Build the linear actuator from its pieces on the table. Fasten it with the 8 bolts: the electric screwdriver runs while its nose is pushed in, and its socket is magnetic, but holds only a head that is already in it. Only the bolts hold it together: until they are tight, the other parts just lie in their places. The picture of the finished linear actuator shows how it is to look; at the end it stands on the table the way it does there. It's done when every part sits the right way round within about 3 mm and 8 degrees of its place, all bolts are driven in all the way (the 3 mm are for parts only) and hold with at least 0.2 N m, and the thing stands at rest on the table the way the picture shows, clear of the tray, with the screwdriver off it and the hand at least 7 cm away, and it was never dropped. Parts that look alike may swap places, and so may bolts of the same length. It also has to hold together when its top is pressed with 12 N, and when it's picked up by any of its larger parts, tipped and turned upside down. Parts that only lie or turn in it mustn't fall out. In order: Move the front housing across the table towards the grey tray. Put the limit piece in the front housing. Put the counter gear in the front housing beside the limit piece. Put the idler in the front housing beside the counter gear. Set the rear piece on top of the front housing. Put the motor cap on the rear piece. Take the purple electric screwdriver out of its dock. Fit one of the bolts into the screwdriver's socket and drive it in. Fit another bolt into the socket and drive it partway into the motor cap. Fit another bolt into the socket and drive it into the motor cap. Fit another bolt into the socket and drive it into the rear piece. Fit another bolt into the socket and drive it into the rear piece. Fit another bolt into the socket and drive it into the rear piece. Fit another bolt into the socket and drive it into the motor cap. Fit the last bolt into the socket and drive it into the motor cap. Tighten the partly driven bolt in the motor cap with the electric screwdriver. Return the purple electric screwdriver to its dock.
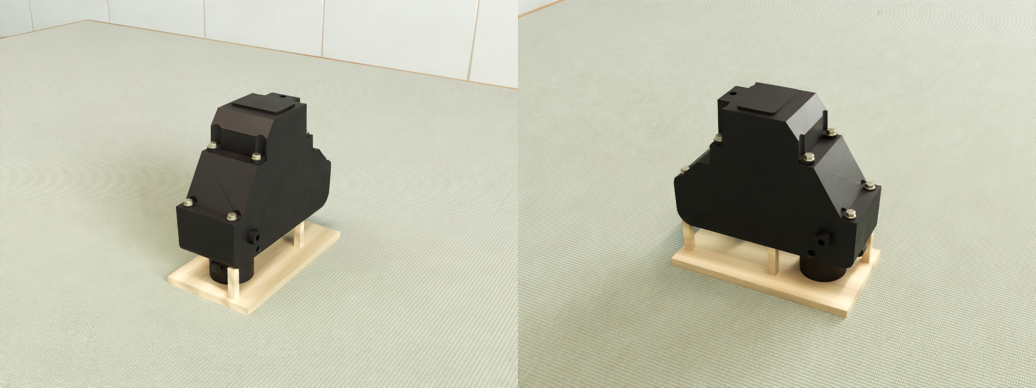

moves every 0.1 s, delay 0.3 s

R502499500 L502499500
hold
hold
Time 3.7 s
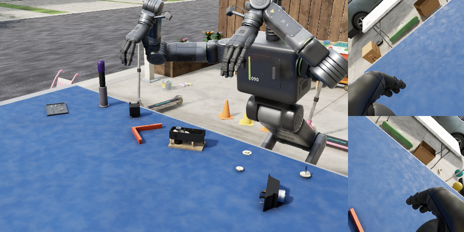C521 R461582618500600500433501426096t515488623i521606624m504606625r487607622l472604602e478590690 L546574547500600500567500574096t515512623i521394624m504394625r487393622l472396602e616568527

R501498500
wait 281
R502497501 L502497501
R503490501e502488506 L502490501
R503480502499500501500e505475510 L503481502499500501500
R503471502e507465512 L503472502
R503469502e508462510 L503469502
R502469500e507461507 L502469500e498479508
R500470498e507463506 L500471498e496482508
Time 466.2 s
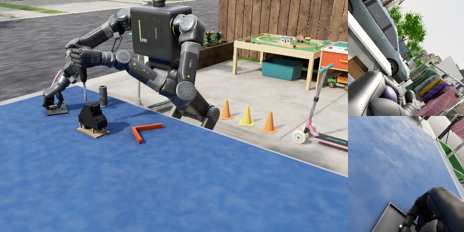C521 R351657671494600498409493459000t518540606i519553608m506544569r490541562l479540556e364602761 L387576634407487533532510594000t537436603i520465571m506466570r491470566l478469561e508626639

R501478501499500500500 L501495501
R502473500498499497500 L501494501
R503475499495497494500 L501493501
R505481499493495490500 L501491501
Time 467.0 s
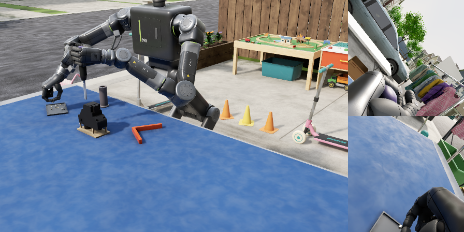C521 R352646670502600492410498456000t518540606i519553608m506544569r490541562l479540556e362598764 L387574634407487533532510594000t536436603i519465571m506466570r491470566l478469561e507625638

R506491499492494489500 L495491511500501500500e491496498
R506492500492494488500 L494491513500501500500
R505492500492494488500 L493490515500502499500
R506491500492494488500 L493489516
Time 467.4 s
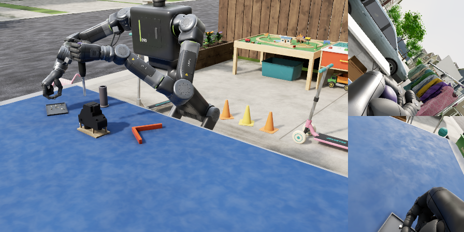C521 R355642670519597482415507448000t518540606i519553608m506544569r490541562l479540556e361595771 L386570636407487534533511594000t537436603i519465571m506466570r491470566l478469561e504623637

R506491500492493488500 L492489515500502500500
R506491499491493488500 L492489514
R506492499491494489500i500498499 L492489514499502500500l499490488
R507492499492494489500 L492488514e485494499
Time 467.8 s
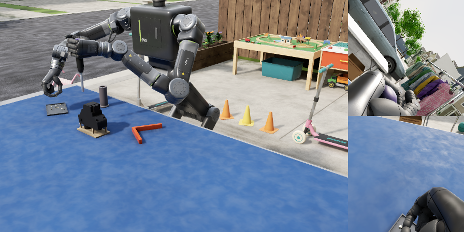C521 R358639669536590474421514440000t518540606i519553608m506544569r490541562l479540556e361593776 L383567641407487536535510593000t537436603i519465571m506466570r491470566l478469561e499622637

R507492499492494488500 L491489514500502499500
R507491498492494488500 L492490515
R507492498492494488500 L493489516500502499500
R507493499492494488500 L493489516
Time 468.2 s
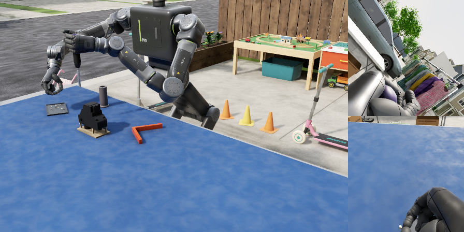C521 R360636669552579468429518432000t518540606i519552608m506544569r490541562l479540556e361593780 L379563647408487538537511592000t537436603i519465571m506466570r491470566l478469561e493621638

R507494499492494488500 L493489516499502500500e485494502
R507493498492494488500 L493489515
R508493498492494488500 L493489515500502500500i502489484
R507492498491494489500 L493489515e486493504
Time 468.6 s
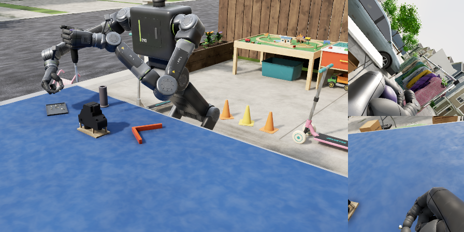C521 R363633668567566465439521424000t518540606i519552608m506544569r490541562l479540556e362595781 L375560653409487540539510592000t537436603i519465571m506466570r491470566l478469561e487619640

R507492498491494488500 L492489516500502499500
R507492498492494488500 L492489516
R508492498492494488500 L493490515l500490488
R507491498492494489500 L493490514499501500500
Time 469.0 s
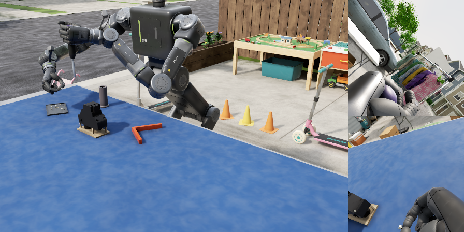C521 R366630667579550464449521417000t518540606i519552608m507544569r490541562l479540556e364599779 L372556660410487542541510591000t537436603i519465571m506466570r491470566l478469561e481617642

R508492498492494488500 L494490512499502500500
R508493497492493488500 L495491512e490493502
R508494498492493488500 L497493511500501499500m499490490
R508494498492494489500 L497496509500501499500
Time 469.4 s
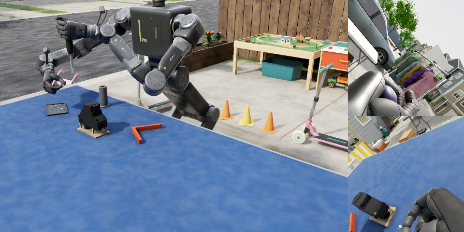C521 R368626666588532466459519411000t518540606i519552608m506544569r490541562l479540556e367605776 L368553666411487543542510590000t537436603i519465571m506466570r491470566l478469561e475615644

R508494498492494489500 L497500507
R509493497492494488500e506510484 L498503505
R509493496492494488500 L500505503i503490484
R509493496492494488500 L501505501
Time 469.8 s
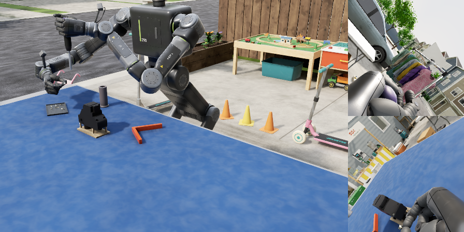C521 R371624666595514472470514406000t518540606i519552608m506544569r490541562l479540556e370610770 L366550670412487545544510589000t537436603i519465571m505466570r491470566l478469561e472613646

R509492496491494488500 L502504501
R510491497492494489500 L502504500
R512488497494495491500e510510487 L502503500
R513487498496496494500 L501502500
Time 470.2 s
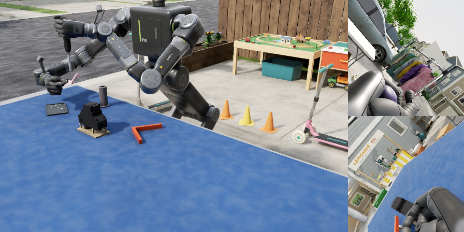C521 R374621664598495479480508402000t518540606i519552608m506544569r490541562l479540556e373615764 L365553671412487545544510589000t537436603i520465571m505466570r491470566l478469561e472615647

R512488498 L502502501
R509491499 L502501501m500489491
Li502489484
hold
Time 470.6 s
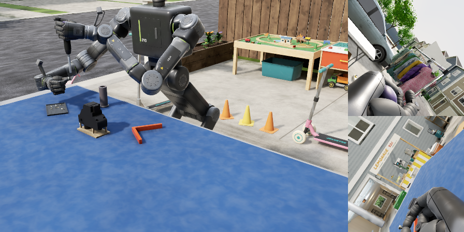C521 R378616663597481487487501401000t518540606i519552608m506544569r490541562l479540556e376618758 L365555671412487545544510589000t537436603i520465571m505466570r491470566l478469561e473616648

hold
hold
hold
hold
hold
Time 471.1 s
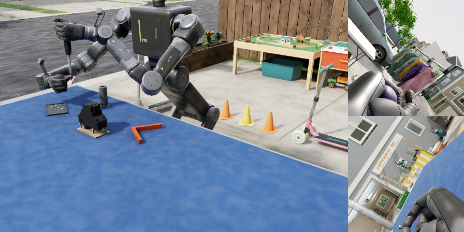C521 R380614663597480488488501401000t518540606i519552608m506544569r490541562l479540556e377619759 L365555671412487545544510589000t537436603i520465571m505466570r491470566l478469561e473616648

hold
hold
hold
hold
Li501489484m500490490
Ll500490487
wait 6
Rt499501500 Li502489484
hold
Rt500501500
Lm499489491
hold
Ll500489488
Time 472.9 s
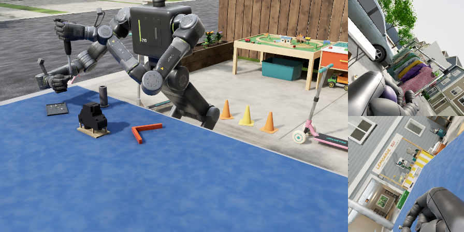C521 R380614663597481488488500401000t517540606i519552608m506544569r490541562l479540556e377619759 L365555671412487545544510589000t536436603i519465571m506466570r491470566l478469560e473616648

hold
hold
hold
Rt500502499
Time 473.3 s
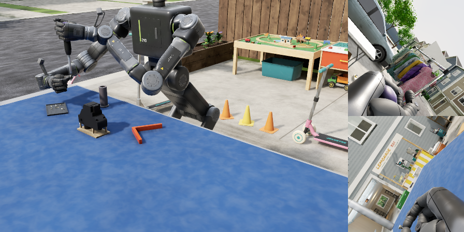C521 R380614663597481488488500401000t518540606i519552608m506544569r490541562l479540556e377619759 L365555671412487545544510589000t536436603i519465571m505466570r491470566l478469561e473616648

hold
Lm500490490
hold
Ll499490488
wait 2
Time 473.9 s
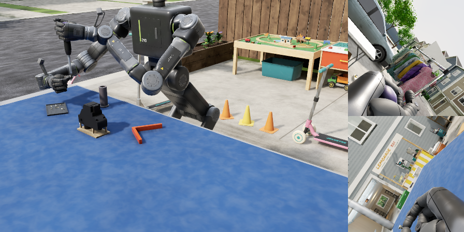C521 R380614663597481488488500401000t518540606i519552608m507544569r490541562l479540556e377619759 L365555671412487545544510589000t536436603i519465571m505466570r491470566l478469561e473616648

hold
Li503490484
hold
hold
hold
hold
hold
hold
Li502489484
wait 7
Ll500489488
hold
hold
Li501489484m499489491
hold
Rt501502499
hold
hold
hold
hold
hold
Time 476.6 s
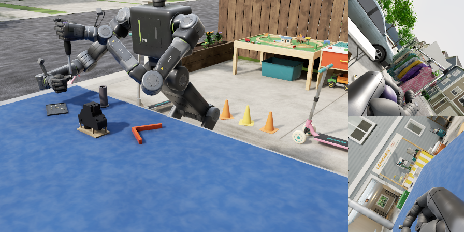C521 R380614663597481488488500401000t518540606i519552608m507544569r490541562l479540556e377619759 L365555671412487545544510589000t536436603i519465571m505466570r491470566l478469561e473616648

Li502489484m500490490
hold
hold
hold
Ll499490488
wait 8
Li503489484
Ll500490488
Lm500489491
hold
Rt500502499
hold
hold
hold
Li502489484
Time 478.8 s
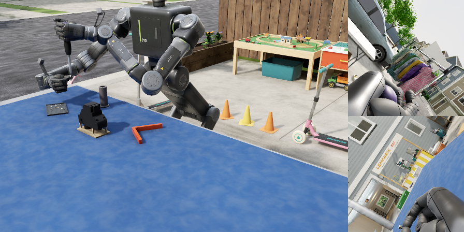C521 R380614663597481488488500401000t518540606i519552608m507544569r490541562l479540556e377619759 L365555671412487545544510589000t537437603i520465571m506466570r491470566l478469561e473616648

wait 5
Lr498489488
hold
Lm499490490
hold
hold
hold
Li501489484
hold
hold
Lr499489488
hold
L503499500500502500500e503498494
L504499500500504501500i502489484
L507499501499508501500m500489490
L509499503498511502500
L510499504498513502500
